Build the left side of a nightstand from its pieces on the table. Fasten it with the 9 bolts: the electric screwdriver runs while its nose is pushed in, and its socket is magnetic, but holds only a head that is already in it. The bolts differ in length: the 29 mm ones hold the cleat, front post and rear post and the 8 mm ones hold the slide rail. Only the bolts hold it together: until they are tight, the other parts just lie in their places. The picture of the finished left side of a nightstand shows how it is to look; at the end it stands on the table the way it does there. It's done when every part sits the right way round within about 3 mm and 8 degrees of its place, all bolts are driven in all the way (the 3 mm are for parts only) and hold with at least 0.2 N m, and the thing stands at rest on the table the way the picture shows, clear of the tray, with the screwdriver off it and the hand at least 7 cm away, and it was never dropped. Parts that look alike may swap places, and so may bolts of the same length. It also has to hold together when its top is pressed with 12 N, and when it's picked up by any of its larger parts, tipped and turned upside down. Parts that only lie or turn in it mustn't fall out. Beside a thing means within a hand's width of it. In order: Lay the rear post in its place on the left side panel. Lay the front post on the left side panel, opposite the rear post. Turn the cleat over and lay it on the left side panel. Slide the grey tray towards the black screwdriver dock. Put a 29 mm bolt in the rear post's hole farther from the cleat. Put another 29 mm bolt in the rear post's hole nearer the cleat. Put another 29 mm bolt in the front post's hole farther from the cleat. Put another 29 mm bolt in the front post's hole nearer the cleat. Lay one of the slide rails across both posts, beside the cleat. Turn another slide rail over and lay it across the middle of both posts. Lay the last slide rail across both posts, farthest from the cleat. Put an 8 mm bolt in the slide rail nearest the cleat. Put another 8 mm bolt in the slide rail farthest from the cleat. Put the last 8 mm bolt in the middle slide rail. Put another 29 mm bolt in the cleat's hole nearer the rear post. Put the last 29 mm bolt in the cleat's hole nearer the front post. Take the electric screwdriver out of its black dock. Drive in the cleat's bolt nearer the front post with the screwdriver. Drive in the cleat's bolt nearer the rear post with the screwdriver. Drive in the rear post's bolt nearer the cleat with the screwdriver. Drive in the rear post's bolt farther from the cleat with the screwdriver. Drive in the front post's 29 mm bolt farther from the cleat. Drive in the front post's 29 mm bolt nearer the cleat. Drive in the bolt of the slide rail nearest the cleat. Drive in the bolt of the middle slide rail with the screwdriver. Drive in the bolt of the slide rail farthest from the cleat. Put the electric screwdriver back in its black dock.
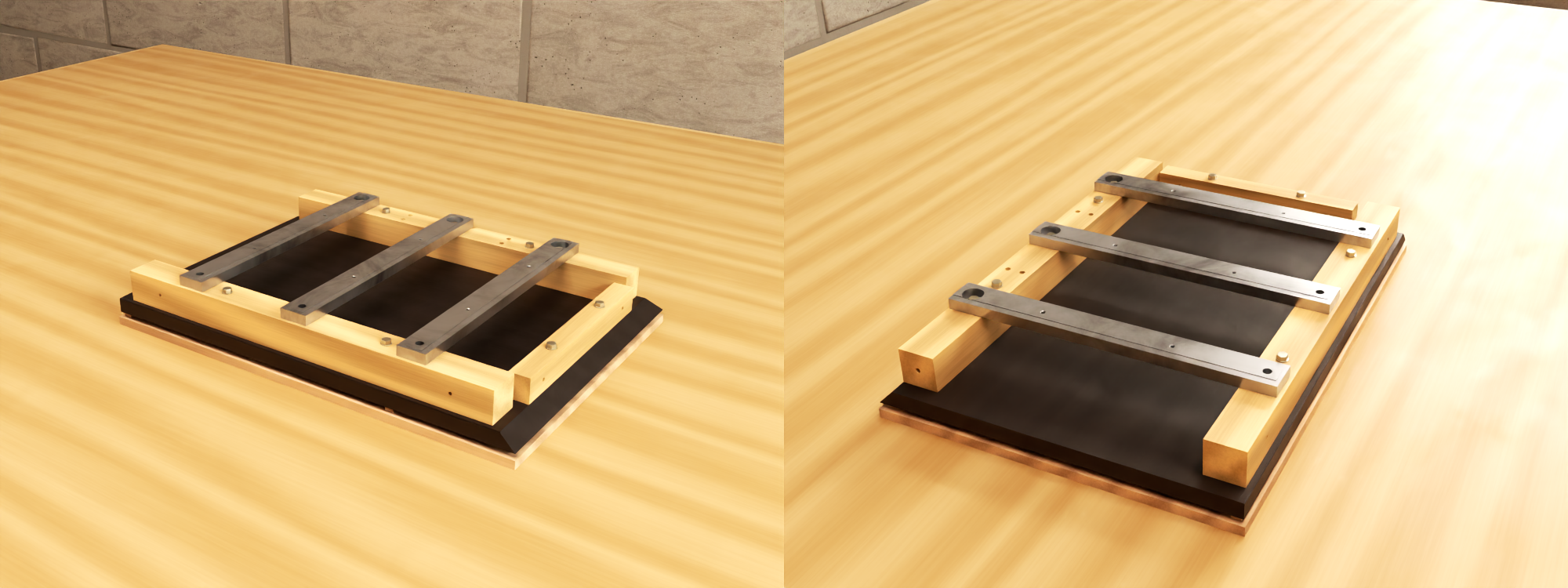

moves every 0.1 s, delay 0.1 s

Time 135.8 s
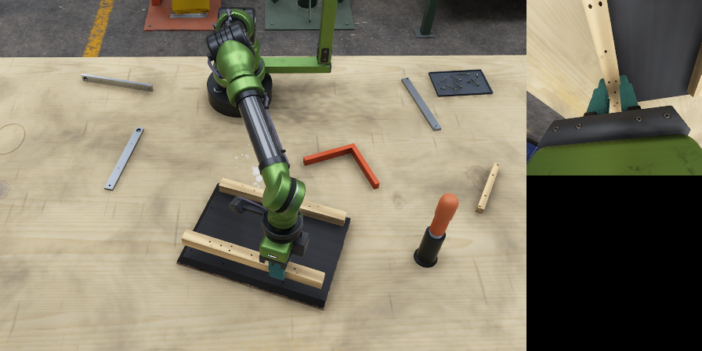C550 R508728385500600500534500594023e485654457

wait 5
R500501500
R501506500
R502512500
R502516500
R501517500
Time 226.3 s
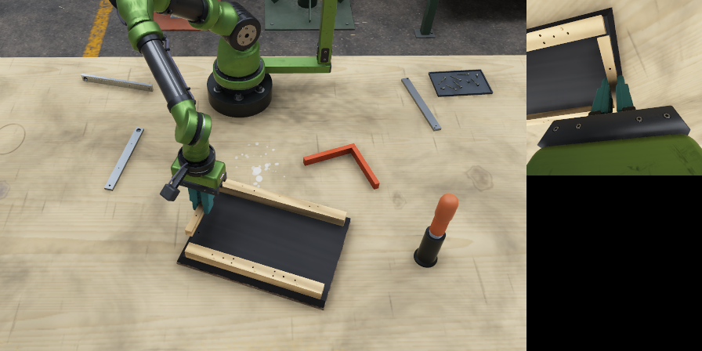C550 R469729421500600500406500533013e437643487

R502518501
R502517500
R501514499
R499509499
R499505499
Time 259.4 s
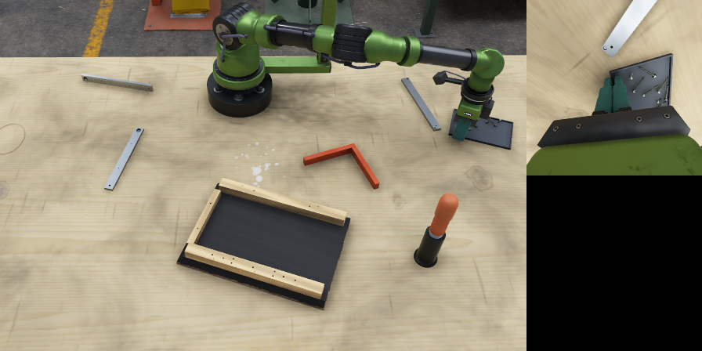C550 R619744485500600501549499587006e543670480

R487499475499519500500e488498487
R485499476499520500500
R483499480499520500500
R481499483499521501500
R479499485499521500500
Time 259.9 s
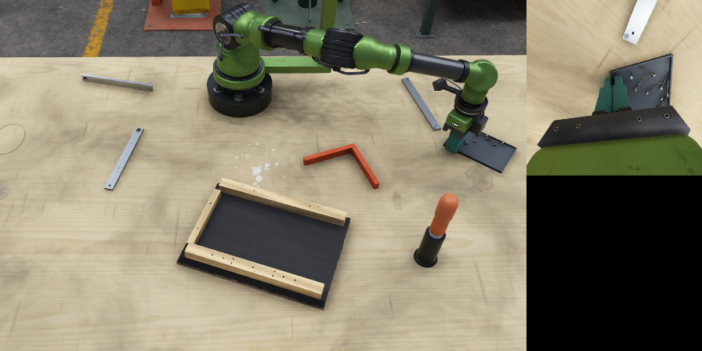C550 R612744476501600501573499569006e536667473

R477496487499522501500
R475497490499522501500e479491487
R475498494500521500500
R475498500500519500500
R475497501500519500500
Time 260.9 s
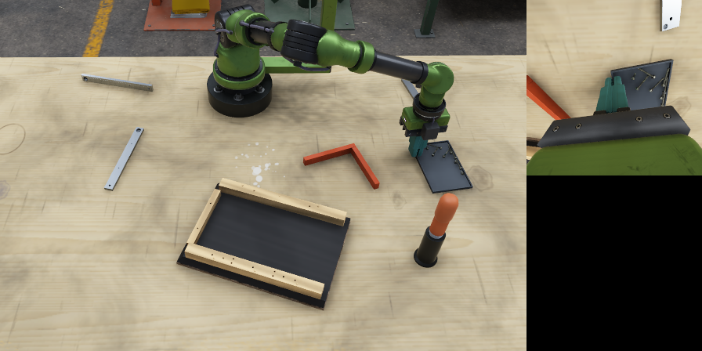C550 R588744475501600500599499511003e516655465

R478498513500514501500e486493498
R479499513501512501500
R483503511501509501500
R487502508501507501500
R505499496500497500500
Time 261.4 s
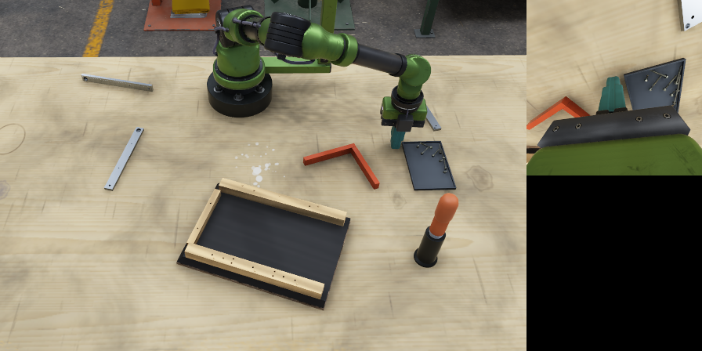C550 R578744481500600500600500491000e510652464

R510498494
hold
hold
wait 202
R500499500
R500496500
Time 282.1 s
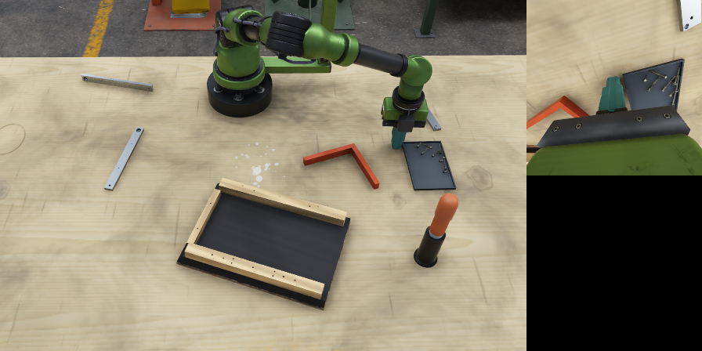C550 R580743480501600500600499494000e511652464

R500492500501501500500
R501487499503503500500
R503486498507506499514
R506488496512511498506
R510492495518516497508e488521484
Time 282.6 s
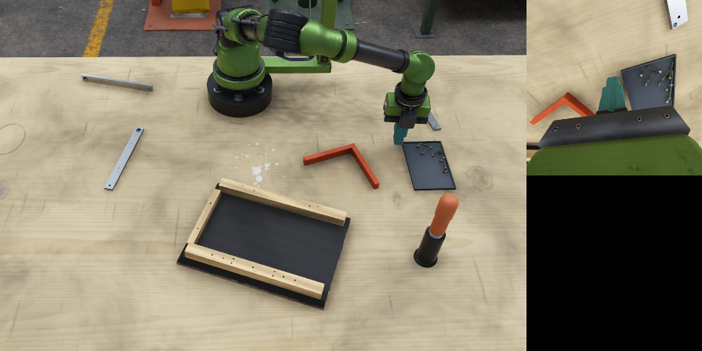C550 R581739479501600505599499490000e509651464

R514497493523520495500
R516501492525522492500
R517500490525523489500
R517499490523523488500
R517498490520520488500e476538485
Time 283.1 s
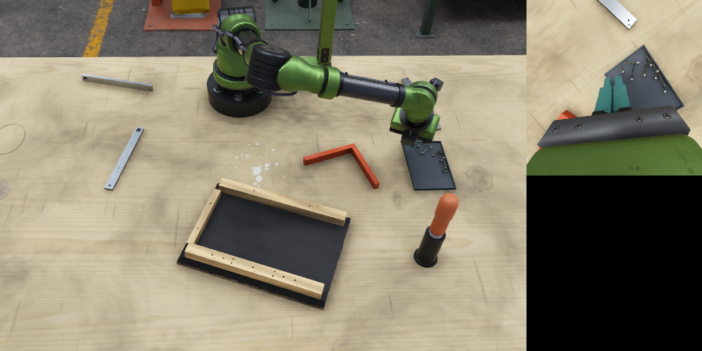C550 R588736475521589540589499455006e501666454

R515498492516516489500
R510499494511511492500
R505499497506507495500
hold
hold
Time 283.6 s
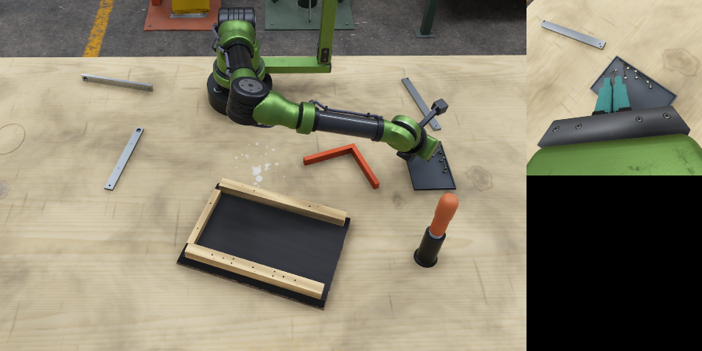C550 R594736471546571552574501433006e492680449

hold
hold
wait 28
R502502503
R504505506
R506509510500500499500
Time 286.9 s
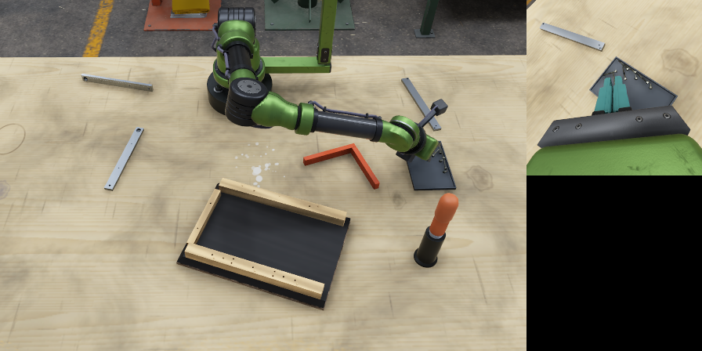C550 R595736472547571552574501433006e492681449

R508511512
R507510510
R504508505
R501506502
R500504500
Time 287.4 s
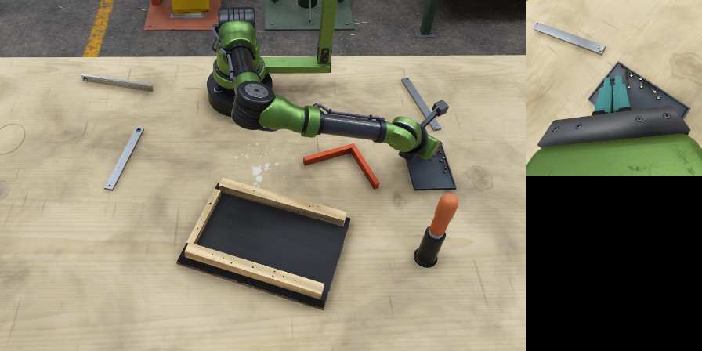C550 R598741477548571552574500433006e495683449

R500502500
hold
R500500500500500500494
hold
hold
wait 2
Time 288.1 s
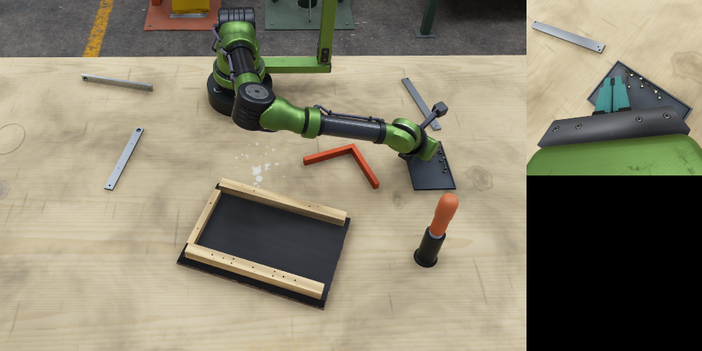C550 R598742477548571552574500433002e495683449

hold
hold
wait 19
R500499500
R501495500
R500490500
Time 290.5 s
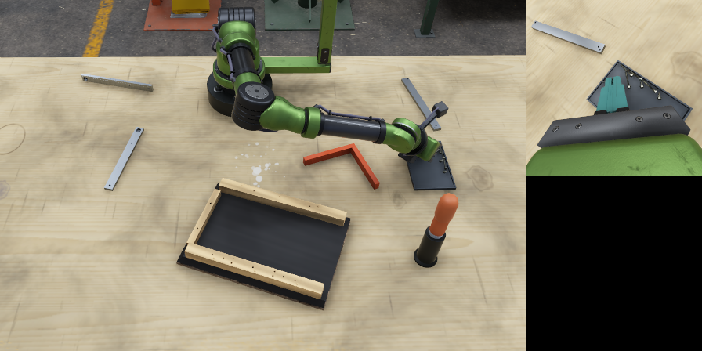C550 R598741477548571552574500433002e495683449

R499484499499499501500
R494479496498499503500e497485502
R488474491495498505500
R479473486492497507500
R470475483488496510500
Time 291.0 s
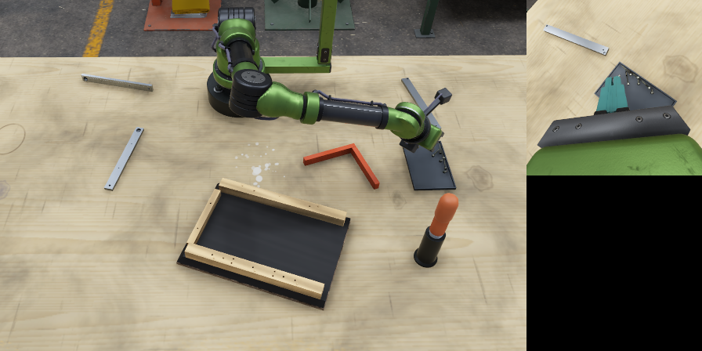C550 R593729473541577548576500435002e493672451

R463478479485495512500
R459480475483494514500e490458516
R456483473481493515500
R453487473479493516500
R451492472477493516500e490462525
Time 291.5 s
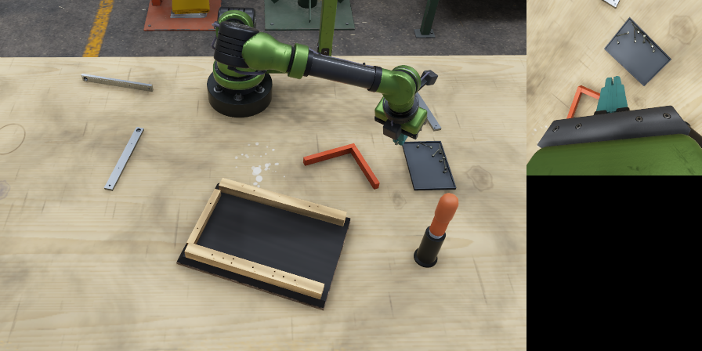C550 R571719460516596522582499443002e487649461

R450497471476492516500
R450501470475492516500
R450502469473492516500e494470528
R452504470472492515500
R454508471472492514500
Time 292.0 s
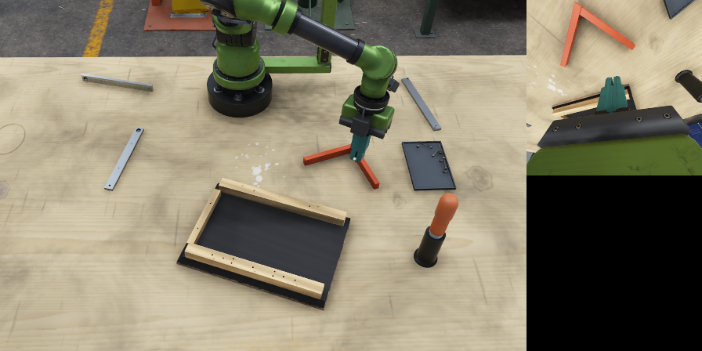C550 R547719446491598481589499454002e483635472

R458510475473492513500e502484520
R463510481476493510500
R472509486482495507500
R483507491488496505500
R491505495493498503500
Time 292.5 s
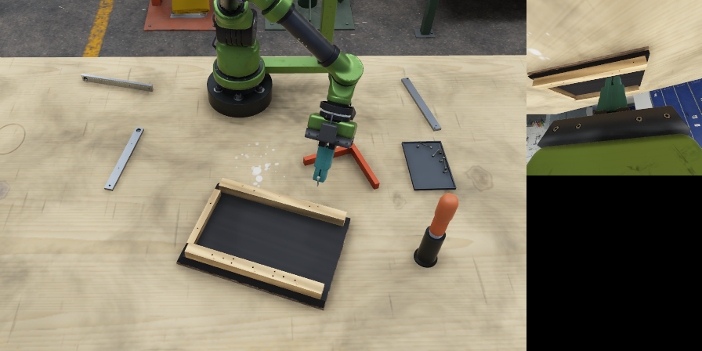C550 R528724435479577440594500466002e484627481

hold
hold
hold
R500500499
hold
R500500500
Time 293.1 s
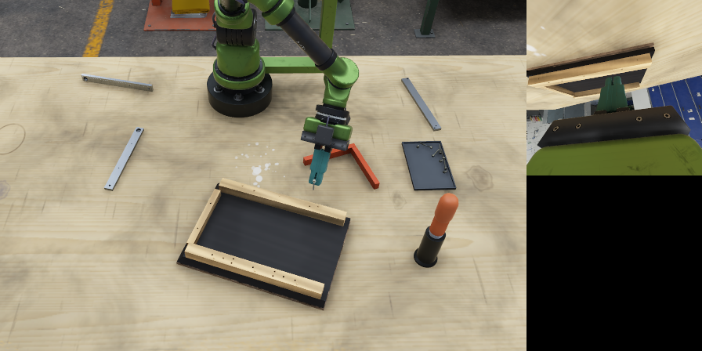C550 R527725434478576438594500467002e485627481

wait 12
R500502498
R499505495
R498508491
R496510489
R496511490
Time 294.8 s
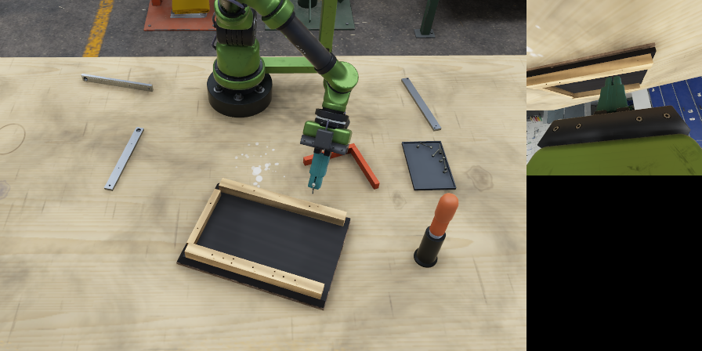C550 R526727432478576438594500466002e485629479

R497511492
R499509495
R500506497
R500504498
R499503499
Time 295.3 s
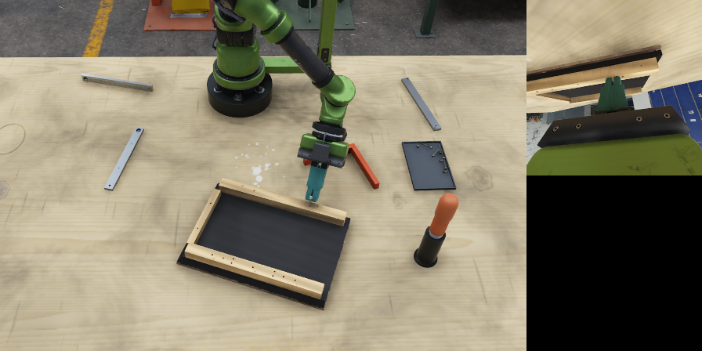C550 R525732428478576438594500467002e485632475

hold
R499503501
hold
hold
hold
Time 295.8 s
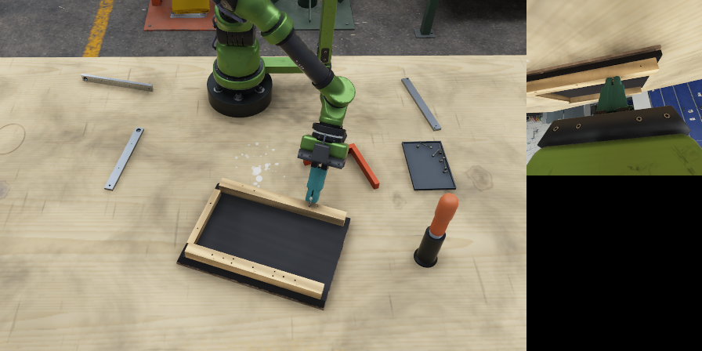C550 R525732428479575438594499467002e485632475

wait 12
R499502501
R499501501
R499500501
R499499502
R499501502
R499502501
R500503501
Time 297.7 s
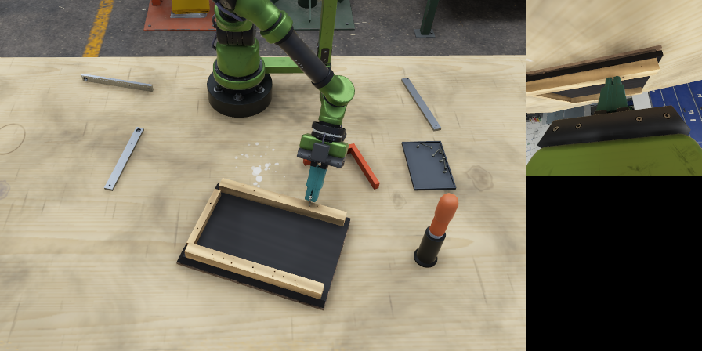C550 R525732429479576438594499467002e485632475

hold
hold
hold
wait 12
R500501500
R500502500
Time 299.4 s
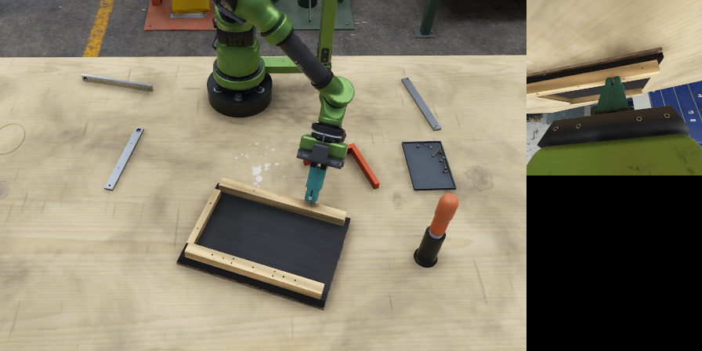C550 R525733429479576438594500467002e485633474

R500502500500500500515
R500502500500500500510
R500501500
hold
hold
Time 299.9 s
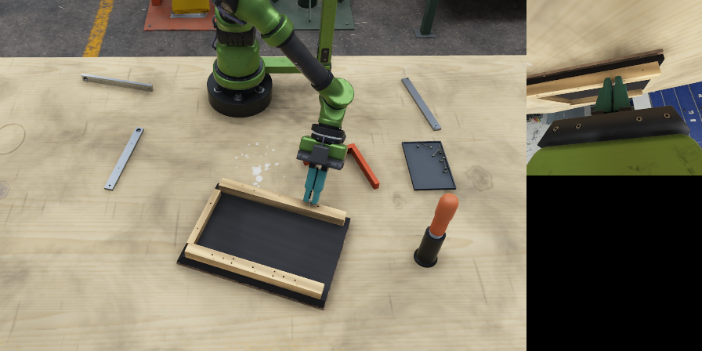C550 R525734429478576438594500467012e485633474

hold
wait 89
R500498500
R500494500
R500488500
R500481499
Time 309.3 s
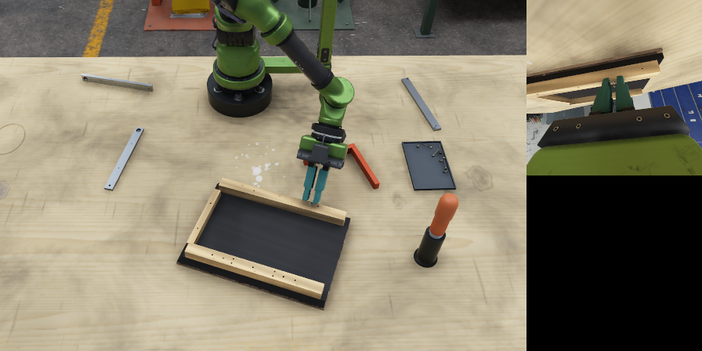C550 R525733429479576438594499467012e485632475

R502475500500497500500
R507471502500493500500e490484522
R514469505500487500500
R522468508500479500500
R530468512500471500500
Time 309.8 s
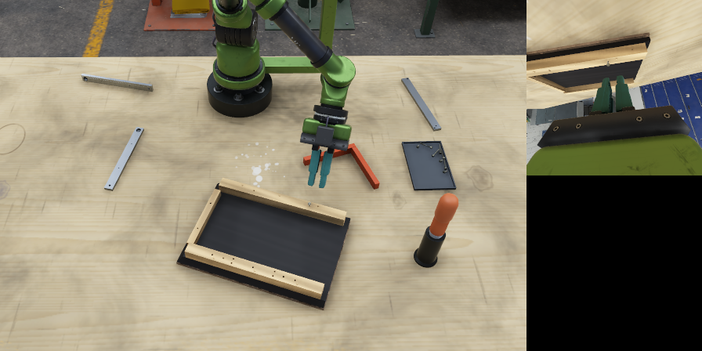C550 R529717430488576436598499481012e480623489

R536469514500466500500e485487532
R539474515500463500503
R540480516500462500500
R540486517500462500500e474510487
R540489517500462500500
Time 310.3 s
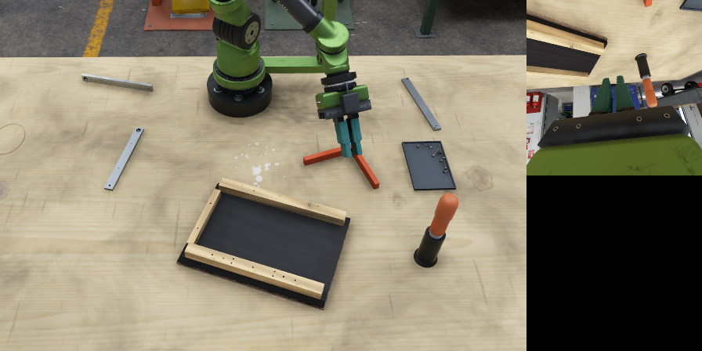C550 R547704437525576440593500537012e473619499

R539493518500462500496
R539498520500462500500
R540503521500462500500
R540507523500462500500e499544447
R539512525500463500500
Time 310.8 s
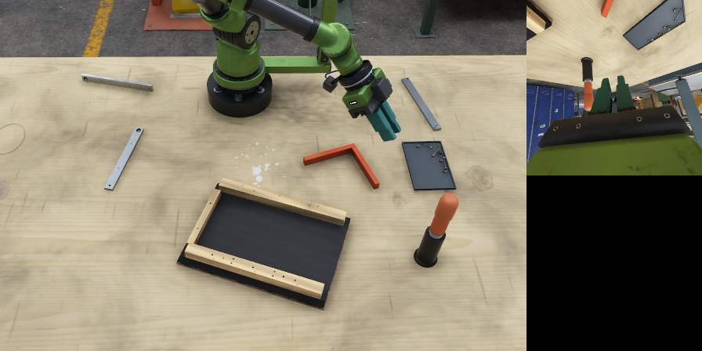C550 R570702449560576474541499591009e463637474

R536519525500465500500
R533527524499468500500
R529534522499470499500
R527539521500472499500e529550472
R526542520500474500500
